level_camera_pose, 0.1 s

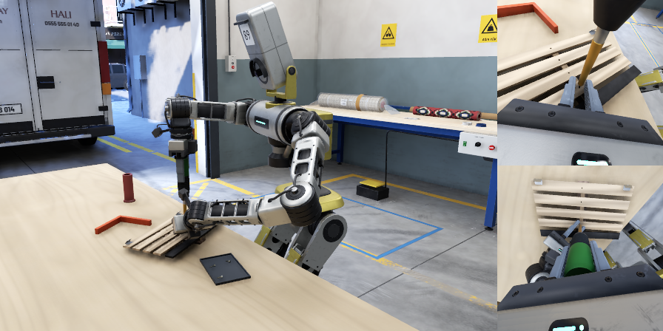R -203 336 1224, 0 100 0, 14 0 99, 37. L -201 511 1219, -32 55 77, 93 1 38, 18. Base. Camera 1306, 0 24 97, 100 1 0
R449584556500600500514500599037 L450628555468555577593501538018 B500500500

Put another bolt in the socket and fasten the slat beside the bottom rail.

R449585556500600500515500599000 L450628555470556577593500537018
